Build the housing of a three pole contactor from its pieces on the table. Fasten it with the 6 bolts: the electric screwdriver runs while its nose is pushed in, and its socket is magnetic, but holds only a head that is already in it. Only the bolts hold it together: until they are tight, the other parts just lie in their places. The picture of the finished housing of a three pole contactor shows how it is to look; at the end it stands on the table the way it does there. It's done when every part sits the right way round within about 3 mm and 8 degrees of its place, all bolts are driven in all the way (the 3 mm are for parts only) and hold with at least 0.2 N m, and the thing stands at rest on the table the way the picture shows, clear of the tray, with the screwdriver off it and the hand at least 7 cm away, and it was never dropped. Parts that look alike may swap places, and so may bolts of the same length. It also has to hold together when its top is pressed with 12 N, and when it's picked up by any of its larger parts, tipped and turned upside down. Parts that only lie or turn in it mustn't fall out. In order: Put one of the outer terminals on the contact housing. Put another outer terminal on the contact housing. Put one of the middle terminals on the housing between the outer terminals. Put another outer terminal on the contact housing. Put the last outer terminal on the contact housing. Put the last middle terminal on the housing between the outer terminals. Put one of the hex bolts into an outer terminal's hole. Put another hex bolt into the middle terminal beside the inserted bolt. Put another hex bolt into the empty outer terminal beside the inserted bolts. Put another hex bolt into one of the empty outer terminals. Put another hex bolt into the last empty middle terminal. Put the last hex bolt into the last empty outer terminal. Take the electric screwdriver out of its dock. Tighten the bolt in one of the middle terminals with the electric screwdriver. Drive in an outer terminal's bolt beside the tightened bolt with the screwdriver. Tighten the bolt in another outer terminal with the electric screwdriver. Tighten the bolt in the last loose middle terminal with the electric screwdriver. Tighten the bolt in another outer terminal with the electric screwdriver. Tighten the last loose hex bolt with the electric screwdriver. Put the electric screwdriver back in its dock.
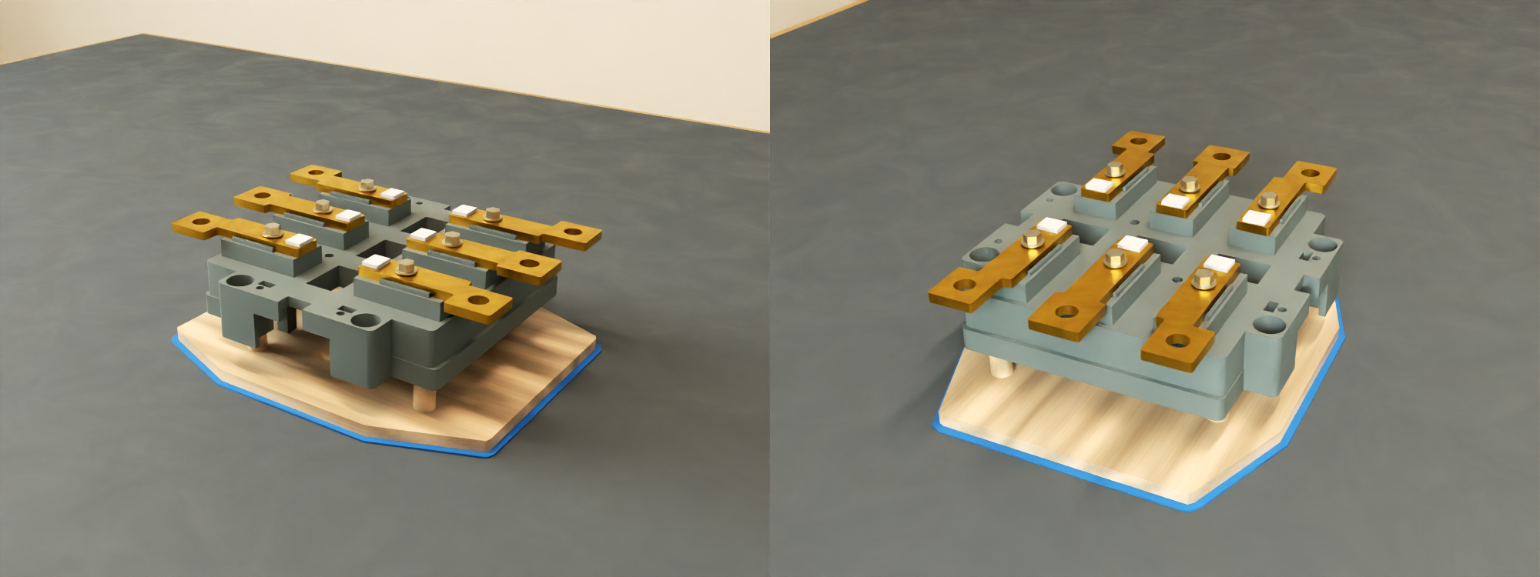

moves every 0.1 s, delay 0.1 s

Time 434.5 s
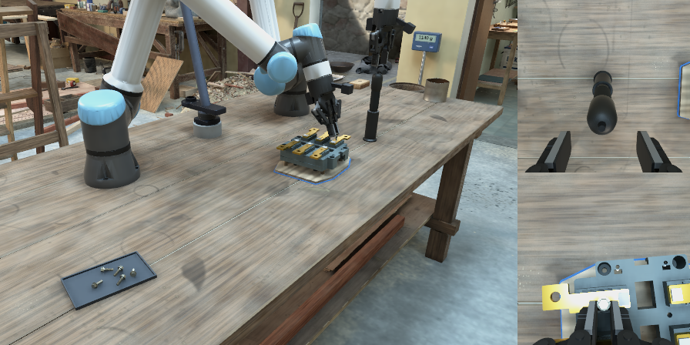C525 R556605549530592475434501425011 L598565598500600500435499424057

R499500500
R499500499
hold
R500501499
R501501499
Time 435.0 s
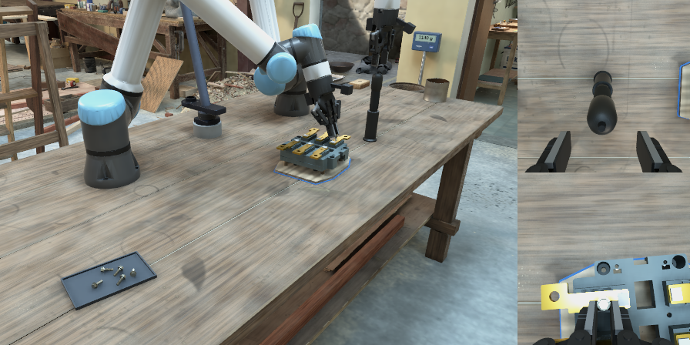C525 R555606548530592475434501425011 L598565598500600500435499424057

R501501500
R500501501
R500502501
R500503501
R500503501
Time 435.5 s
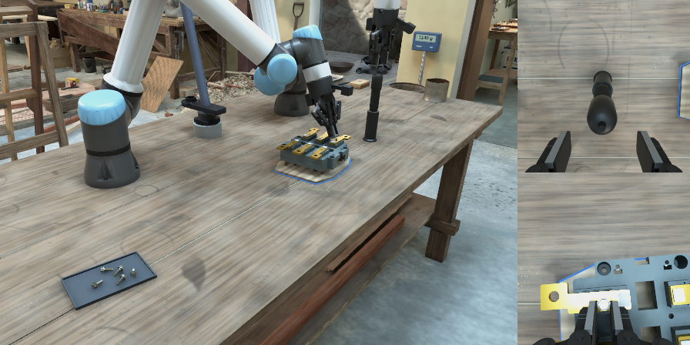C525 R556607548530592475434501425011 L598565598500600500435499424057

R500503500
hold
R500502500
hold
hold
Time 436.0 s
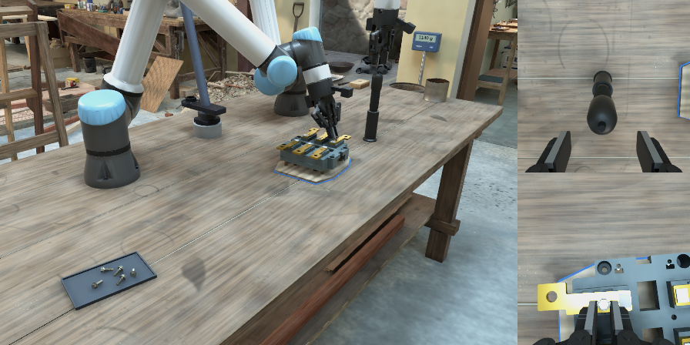C525 R556608549530592475434501425011 L598565598500600500435499424057

hold
R499500500
R500501499
hold
hold
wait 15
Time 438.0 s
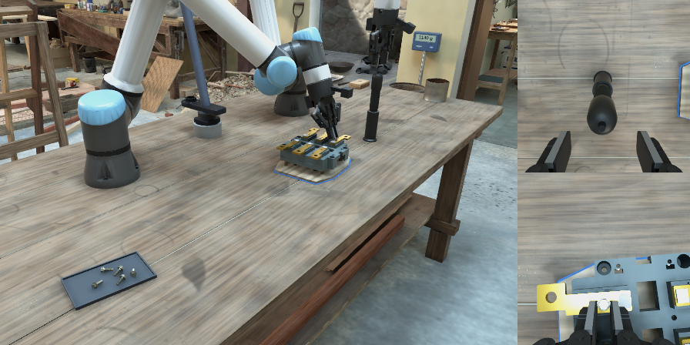C525 R556608548530592476434501425011 L598565598500600500435499424057

hold
hold
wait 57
R500501500500500500514
R500501500500500500509
hold
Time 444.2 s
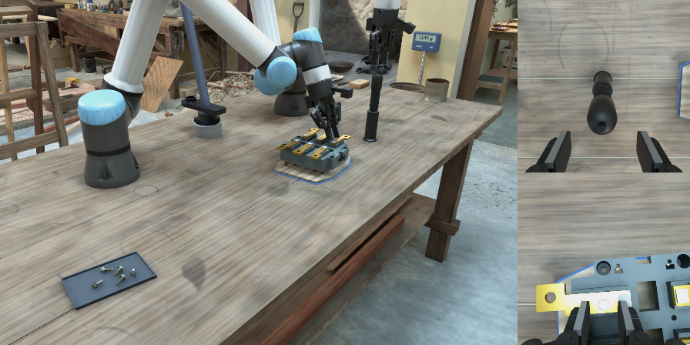C525 R556608548530592476434501425024 L598565598500600500435499424057

R500499500
R500497500
R500492499
R498487497500501501500
R491484491502503503500
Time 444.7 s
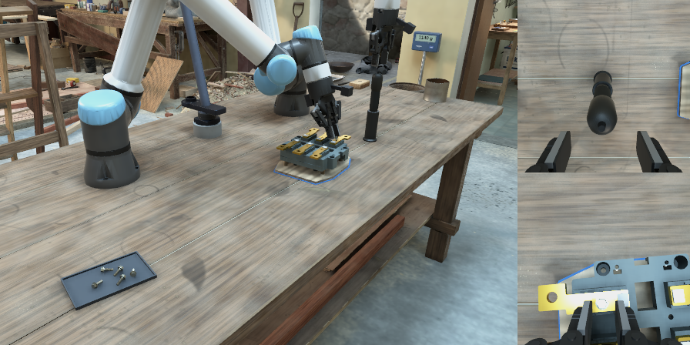C525 R555606548530592475434501425020 L598565598500600500435499424057

R483483484503506504505
R474487475505509506500
R468492469506512508496
R464495465507513508500
R461495465508513508500
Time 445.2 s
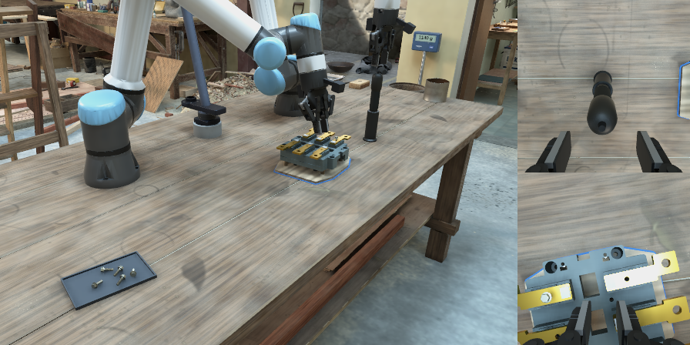C525 R541599534516597481422500437022 L598565599499600500435499424057

R460496465509514508500
R462497465509515508500
R462498463510515507500
R463499464510514506500
R463500464511515506500
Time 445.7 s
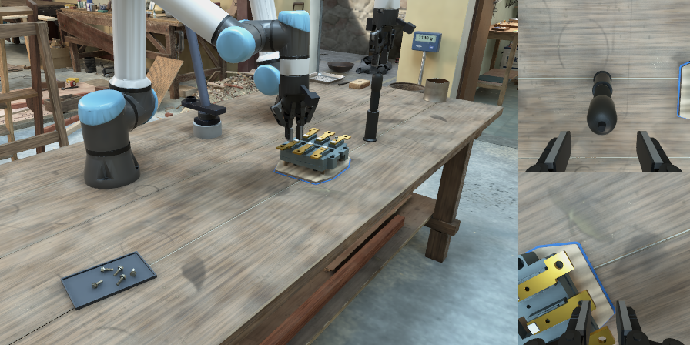C525 R522598517503600495410500457022 L598565598499600499435499424057

R464500464511515505500
R464500464511515504500
R463501463511516503500
R462501462511516503500
R463500464511516502500
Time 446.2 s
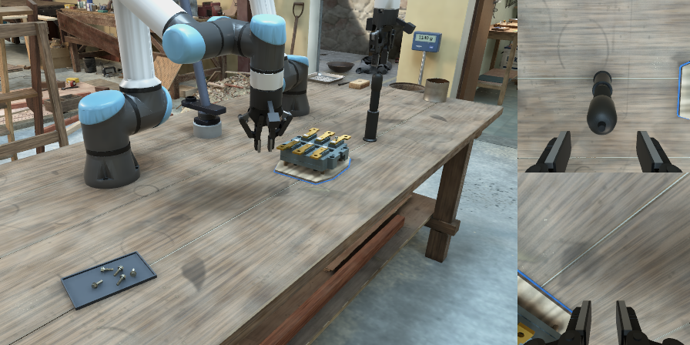C525 R502598498499599516401501485022 L598565599499600499435499424057

R464501464511516501500
R464503463511516501500
R464503463511516500500
R465501465510517499500
R465502465510517498500
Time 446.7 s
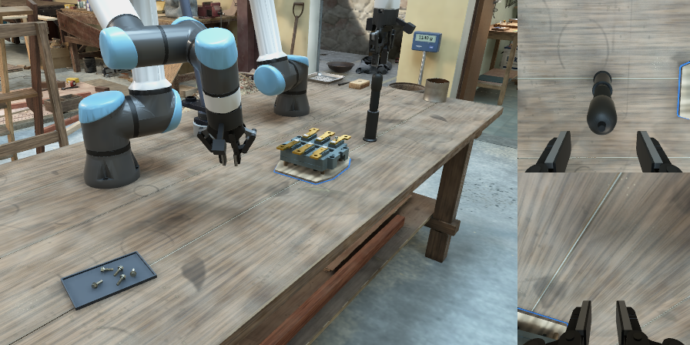C525 R482599479507593535401502515022 L598565598499600499435499424057

R464504464510517497500
R464505463510518497500
R466505464510518497500
R465506464510517496500
R463506463509518495500
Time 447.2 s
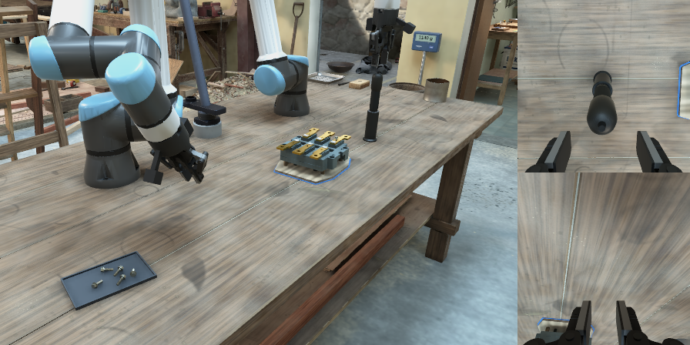C525 R460601458530583547413503550022 L598565598499600499435499424057

R464506463508519494500
R465508463508519494500
R466509463508519494500
R467509463508519493500
R468510463507519492500
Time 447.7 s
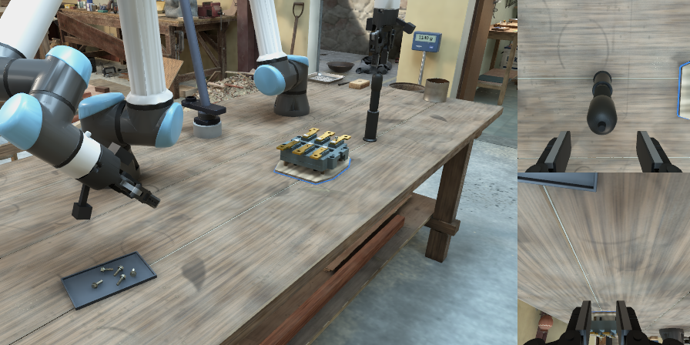C525 R441605438556570544437503577022 L598565599499600499435499424057

R468512464506519492500
R468515465505520492500
R468518466505520492500
R472519470504518493500
R477518476503515494500
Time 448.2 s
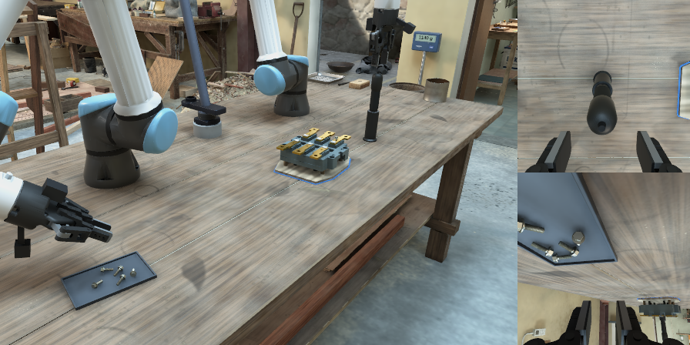C525 R424613420579556526468501595022 L598565599499600499435499424057

R485513484502510496500
R492508491501506498500
R497503496
R500501499
hold
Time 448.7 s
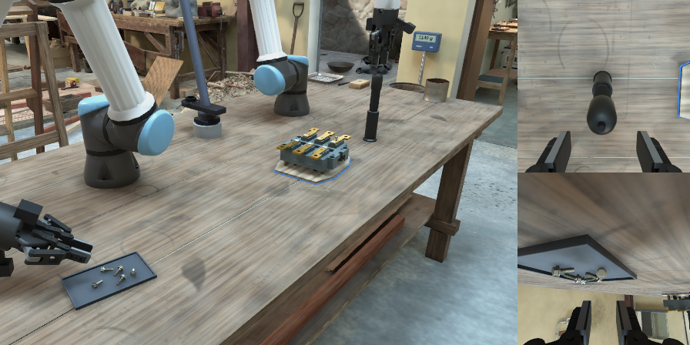C525 R419617415583552518478500598022 L598565598500600500435499424057

hold
hold
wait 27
R501501500500501500494
R504504501500500500500
R507508502
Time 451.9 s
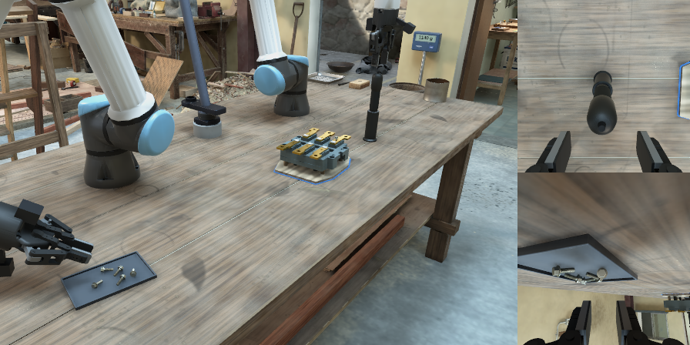C525 R419617416583552518479501598021 L598565598500600500435499424057

R511513502
R513516502
R510514502
R506509501
R502505500
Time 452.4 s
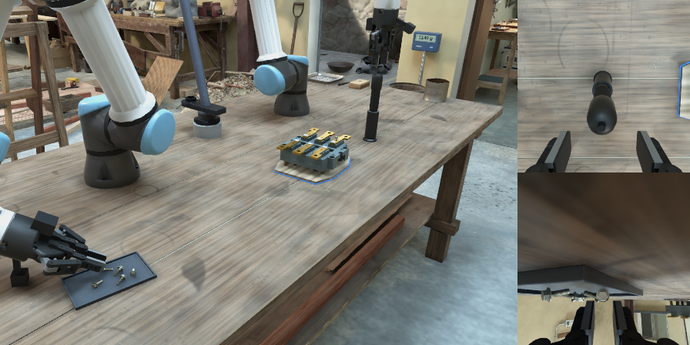C525 R425624416583552519478500597016 L598565598500600500435499424057

R501503500
hold
R500500500500499500500
R500500500500499500492
hold
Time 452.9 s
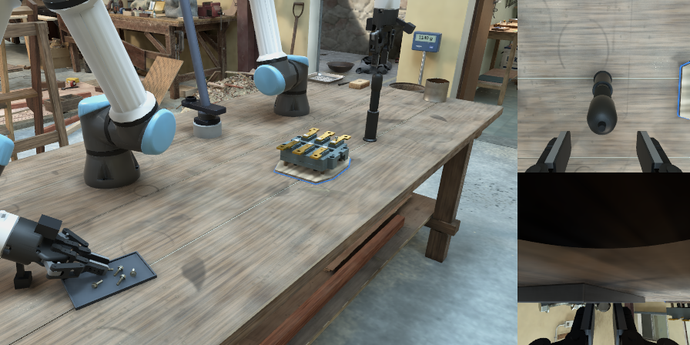C525 R425625416583552519477501597016 L598565598500600500435499424057

hold
hold
hold
R500500500500500500497
R500500500500500500497
R500500500500500500497
R500500500500500500497
R500500500500500500497
R500500500500500500497
R500500500500500500497
R500500500500500500497
R500500500500500500497
R500500500500500500497
R500500500500500500497
R500500500500500500497
R500500500500500500497
R500500500500500500504
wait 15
R500499500
R500495500
R501489502499499501500
R505481506499495502500
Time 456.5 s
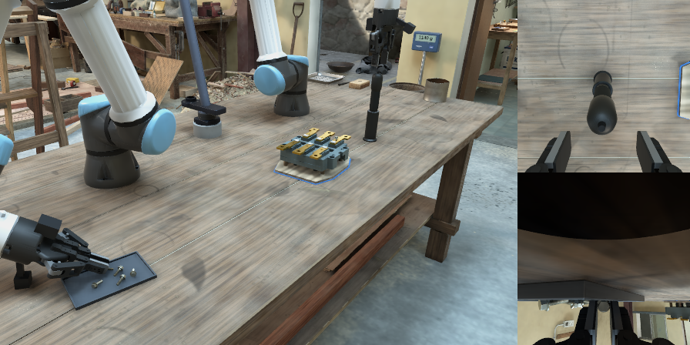C525 R425625417583552519477500597011 L598565598500600500435499424057

R512476514498490504500
R519473523497485506500
R524474531496482507500
R527477536496480508500
R528481538495479508500
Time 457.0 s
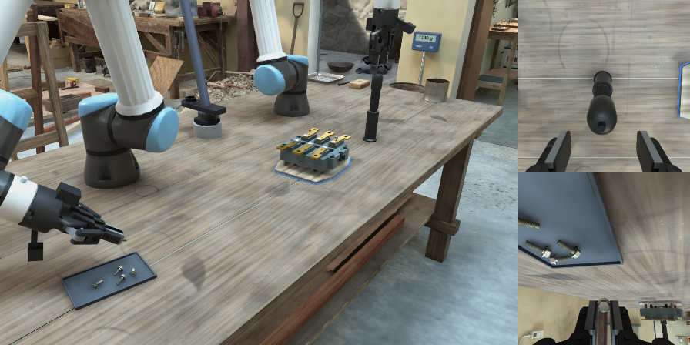C525 R435611428571562534455503589011 L598565598500600500435500424057

R529484539495479508500
R530485539494479508500
R530487539493480507500
R531489538493481507500
R532490539492481507500
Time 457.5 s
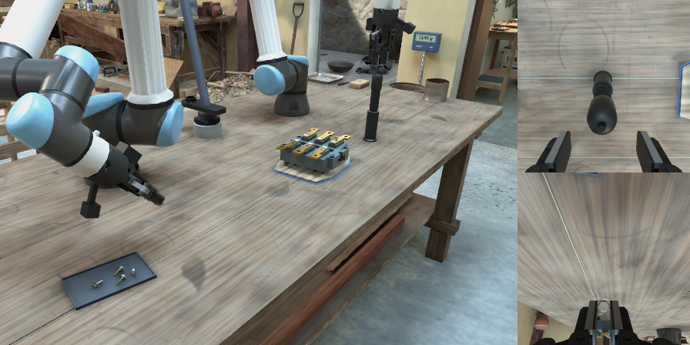C525 R451603449544576548424503565011 L598565599500600500435500424057

R531492538492481506500
R531493538491481505500
R532493538491482504500
R533493538490482504500
R534494538490482504500
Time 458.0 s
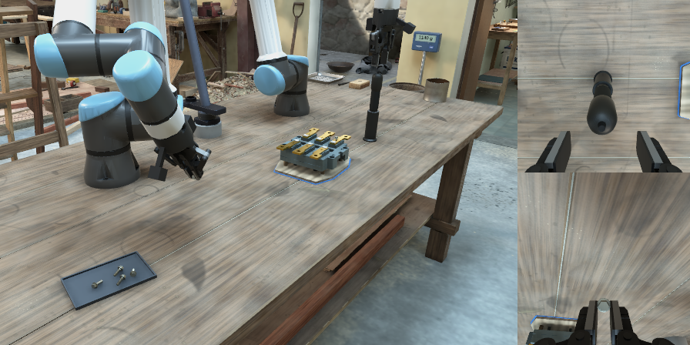C525 R469599469518587546406501535011 L598565598500600500435500424057

R532495537490483502500
R532496538490483501500
R531496538490483501500
R532496538489484501500
R533497539489484500500
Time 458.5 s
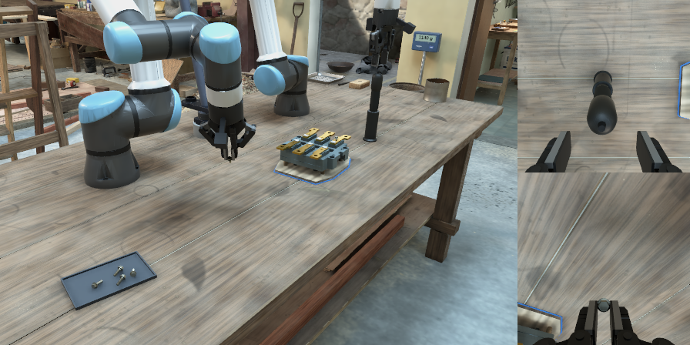C525 R487596489500595530400499502011 L598565599500600500435500424057

R533498539489484499500
R533499538490484498500
R534499539490484497500
R533501537490484496500
R534501537490485496500
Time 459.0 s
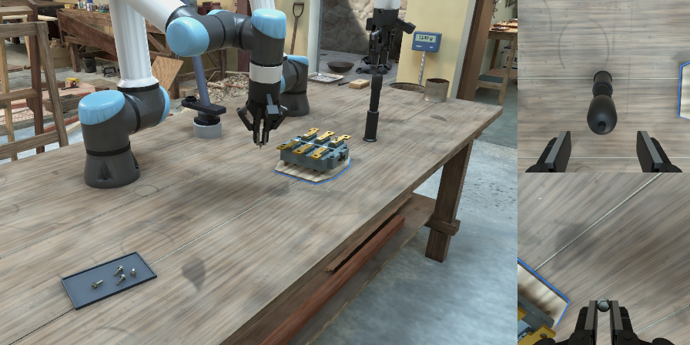C525 R504595508495599511403498475011 L598565598500600500435500424057

R534500538490485495500
R533500538490485494500
R535501537491485493500
R536503537491485493500
R536502537491486493500
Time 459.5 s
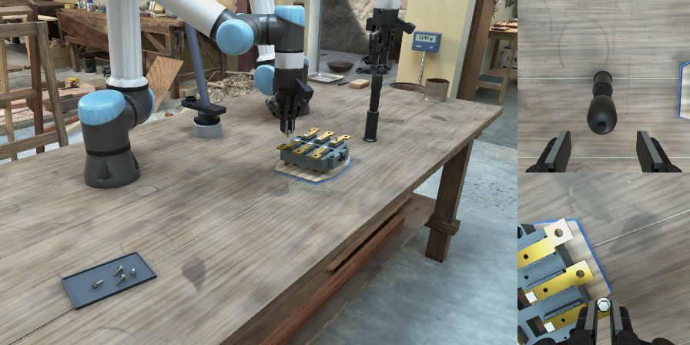C525 R524595531504599489415498447011 L598565599500600500435500424057

R536503536492487492500
R537505537493486491500
R533508534494487491500
R528511529495489492500
R520514520496492494500
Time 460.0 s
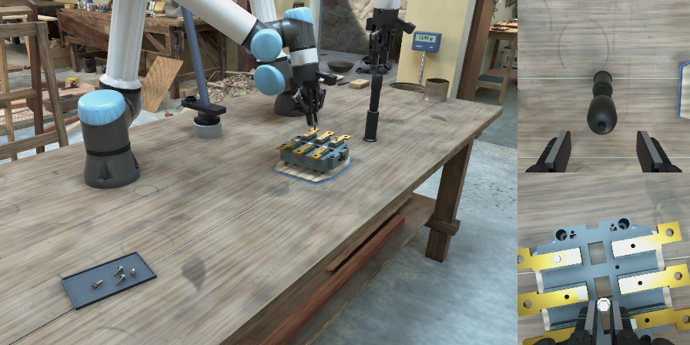C525 R543598550521595478430499428011 L598565598500600500435500424057

R510515511
R504513503500498498500
R501508500
R500504500
R500501500
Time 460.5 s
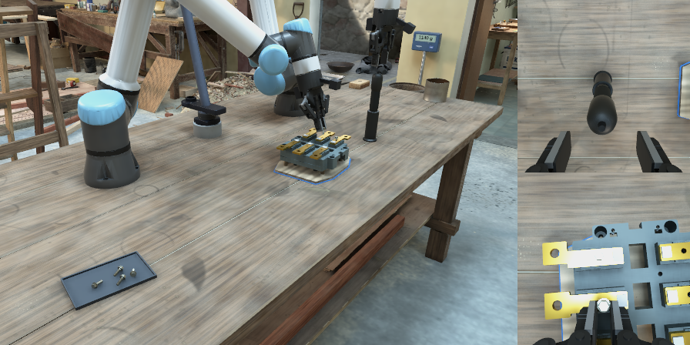C525 R547604555527594477435500424011 L598565599500600500435499424057

hold
hold
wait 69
R499502500
R498504500500500501500
R499504501
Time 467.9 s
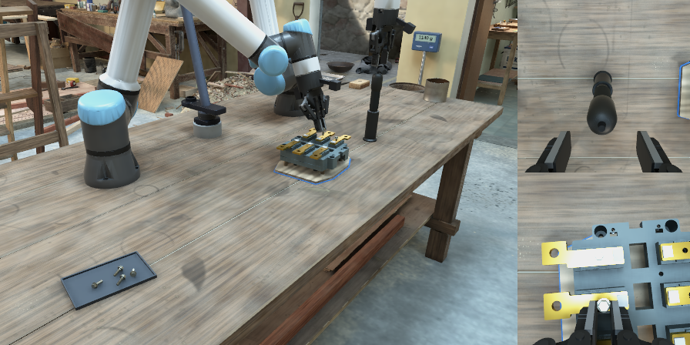C525 R547604555527594477435500424011 L598565598500600500435499424057

R500503501
R500502501
R500502501
hold
hold
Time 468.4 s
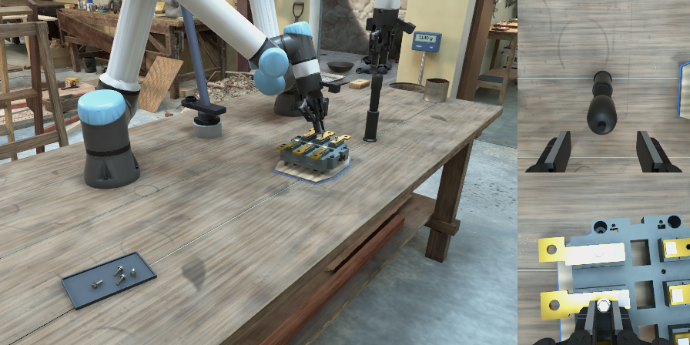C525 R547606555526594477435500424011 L598565598500600500435499424057

hold
hold
R499500499
hold
R501501499
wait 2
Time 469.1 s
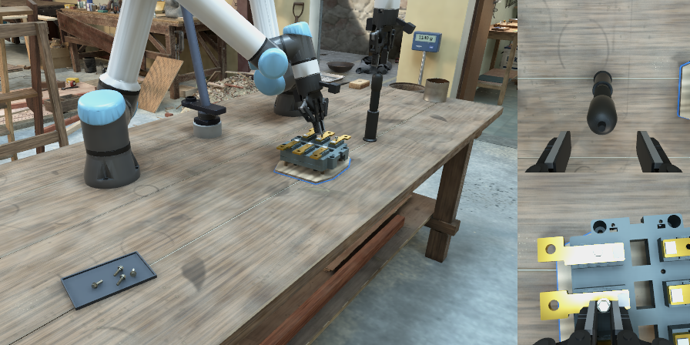C525 R547606555526594477435500424011 L598565599500600500435499424057

R500501501
R500502501
R500503501
R500503500
hold
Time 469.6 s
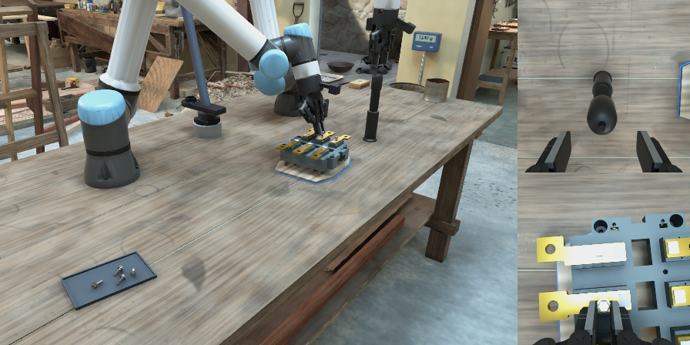C525 R547607555526594477435500424011 L598565598500600500435499424057

R500502500
hold
hold
R500501500
R499501500
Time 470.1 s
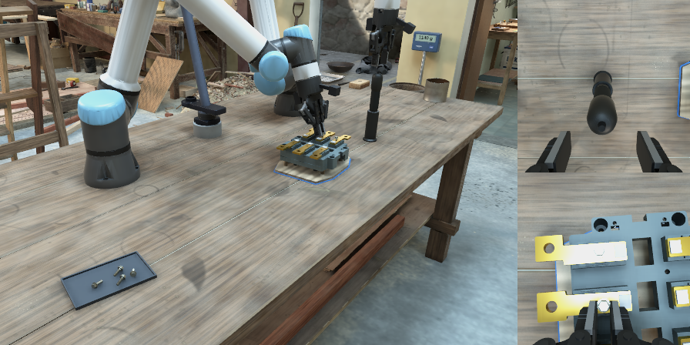C525 R547608555526594477435500424011 L598565598500600500435499424057

hold
hold
hold
R501500500
hold
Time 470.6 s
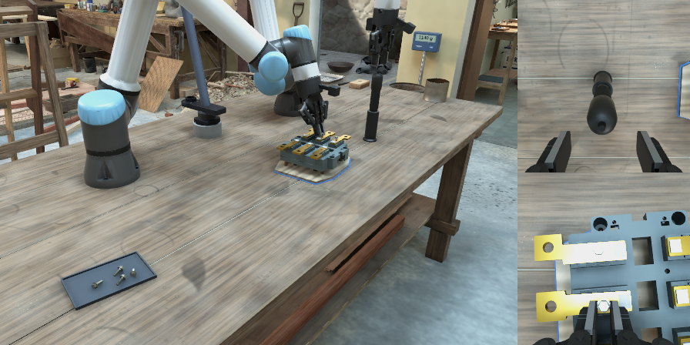C525 R547608555526594477435500424011 L598565598500600500435499424057

hold
hold
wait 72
R500500500500500500515
R500500500500500500509
hold
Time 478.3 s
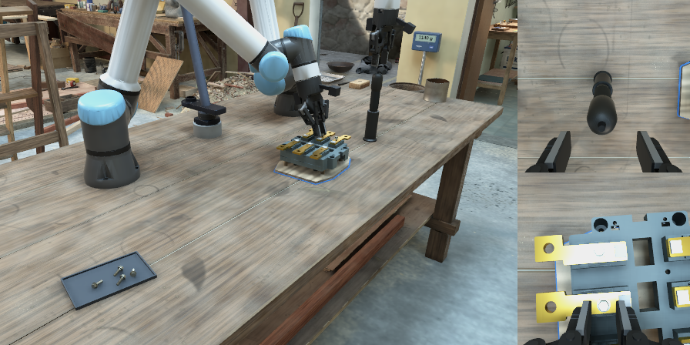C525 R547608555526594477435500424018 L598565598500600500435499424057

hold
hold
R500499500
R499495499
R498489498
R495484494498497500505
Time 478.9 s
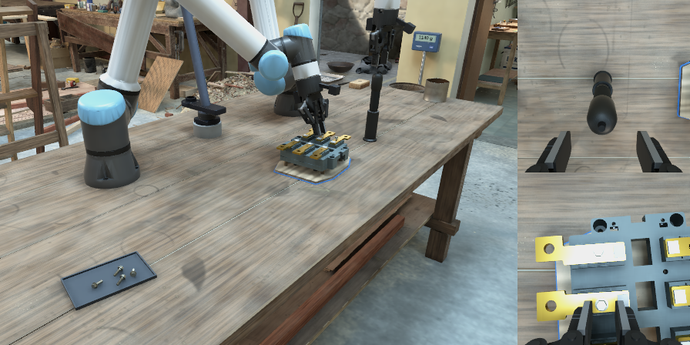C525 R546606555526594477435500424020 L598565598500600500435499424057

R490479488496494500500
R483480479493490501500
R477483470490487502497
R471487463487485503500
R468490459486485504500
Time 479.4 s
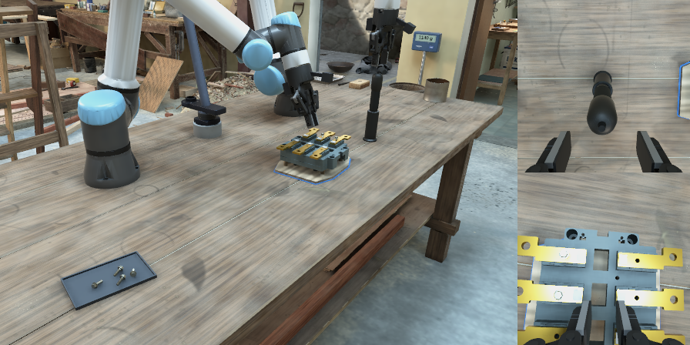C525 R536596542529591469451486414022 L598565599499600500435499424057

R468494457486485505500
R469497459486486506500
R469498459485486507500
R469498459484487508500
R468499459484488510500
